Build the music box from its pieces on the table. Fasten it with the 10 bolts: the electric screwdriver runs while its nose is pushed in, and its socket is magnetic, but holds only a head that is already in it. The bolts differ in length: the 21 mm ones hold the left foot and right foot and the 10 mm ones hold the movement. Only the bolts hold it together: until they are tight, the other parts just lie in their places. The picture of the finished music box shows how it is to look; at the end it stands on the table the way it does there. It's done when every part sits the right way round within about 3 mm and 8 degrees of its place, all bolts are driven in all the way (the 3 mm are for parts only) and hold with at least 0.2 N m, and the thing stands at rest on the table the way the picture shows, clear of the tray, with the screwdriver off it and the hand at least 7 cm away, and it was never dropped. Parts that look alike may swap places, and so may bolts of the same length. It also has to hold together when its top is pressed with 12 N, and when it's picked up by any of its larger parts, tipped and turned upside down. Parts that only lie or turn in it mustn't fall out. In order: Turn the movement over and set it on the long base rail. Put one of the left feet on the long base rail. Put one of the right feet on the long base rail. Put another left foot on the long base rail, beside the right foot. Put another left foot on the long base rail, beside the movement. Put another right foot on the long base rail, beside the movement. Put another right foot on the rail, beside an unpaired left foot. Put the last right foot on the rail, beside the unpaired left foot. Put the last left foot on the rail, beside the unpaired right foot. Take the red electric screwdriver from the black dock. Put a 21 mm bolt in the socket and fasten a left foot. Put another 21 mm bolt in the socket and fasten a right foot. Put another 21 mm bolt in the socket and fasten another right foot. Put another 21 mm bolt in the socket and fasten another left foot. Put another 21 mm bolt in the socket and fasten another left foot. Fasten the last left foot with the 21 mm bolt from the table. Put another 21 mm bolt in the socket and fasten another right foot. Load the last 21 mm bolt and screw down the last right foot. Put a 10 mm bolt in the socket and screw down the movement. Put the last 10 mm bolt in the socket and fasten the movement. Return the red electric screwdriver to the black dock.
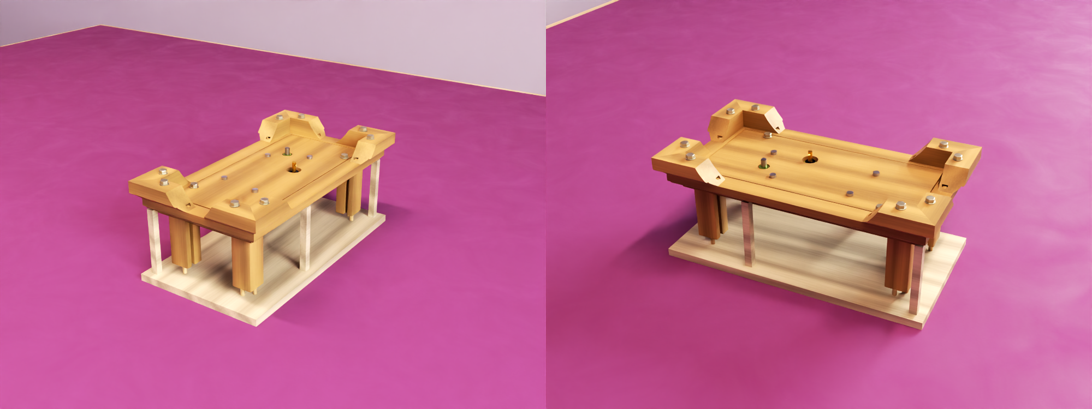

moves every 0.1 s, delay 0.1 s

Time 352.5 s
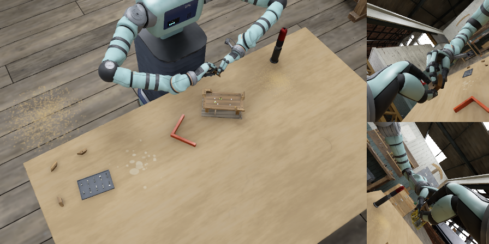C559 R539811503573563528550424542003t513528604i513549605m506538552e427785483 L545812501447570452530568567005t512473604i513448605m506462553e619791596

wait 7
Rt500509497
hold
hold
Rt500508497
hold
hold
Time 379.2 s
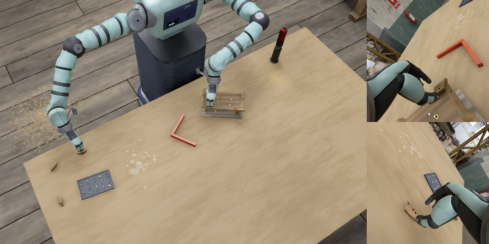C559 R385860432493600496566502425018t513518604i512561605m506536562e389775507 L535848483497600496505504600015t512480605i513441605m505464562e592785557

R501512501500501500500
R500516500
R500515500
R500513501
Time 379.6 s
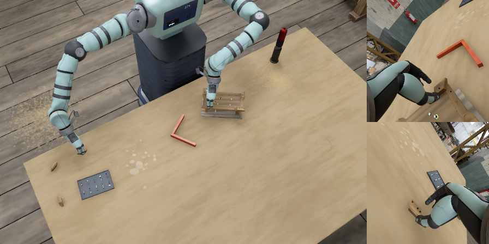C559 R385866431493600496565502424018t513518604i512561605m506536562e390779506 L535848483497600496505504600015t512480605i513441605m505464562e592785556

R501512502
R501508502
hold
hold
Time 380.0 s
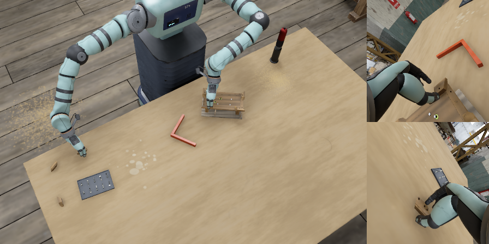C559 R385871431493600496565502424018t513518604i512561605m506536562e391784504 L535848483497600496505504600015t512480605i513441605m505464562e592785557

Rt500502500i500498500
Rt500508500i501492500
Rt500511500i501489500
Rt500508500i501491500
Rt500503499i500496499
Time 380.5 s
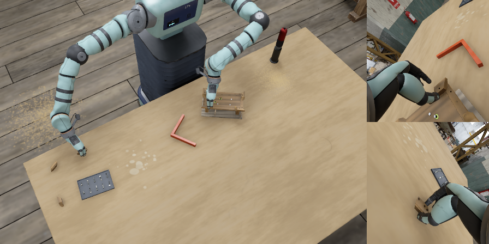C559 R385871431493600496565502424007t513526604i513554605m506536562e391784504 L535848483497600496505504600015t512480605i513441605m505464562e592785556

Rt501506498i501493498m500500498
Rt501509497i502490497m500500497
hold
Rt501509497m500500497
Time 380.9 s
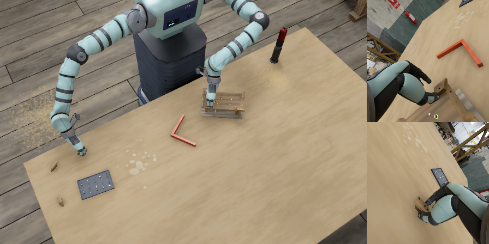C559 R385871431493600496565502424005t513527604i513552605m506536560e391784504 L535848483497600496505504600015t512480605i513441605m505464562e592785556

hold
Rt501509498m500500497
hold
Rm500500497
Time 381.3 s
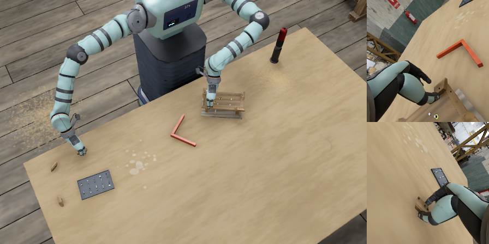C559 R385871431493600496565502424004t513528604i514552605m506536557e391784504 L535848483497600496505504600015t512480605i513441605m505464562e592785556

hold
Rm500500498
Rm500501498
hold
R500495501 L502496499500500502500
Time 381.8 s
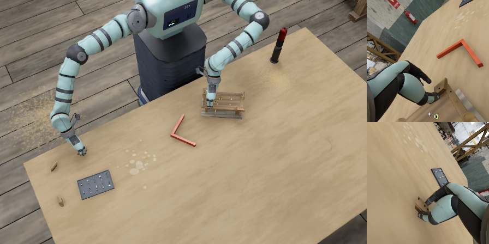C559 R385871431493600496565502424005t513528604i514552605m506537553e391784504 L535848483497600496505504600015t512480605i513441605m505464562e592785556

R501486501 L504490496499499505500
R502478502501501498500 L506484494499498509500t500501500i500499500
R504475503503501493500 L508480492499497513500
R509477503506501487500 L509479492498497516500
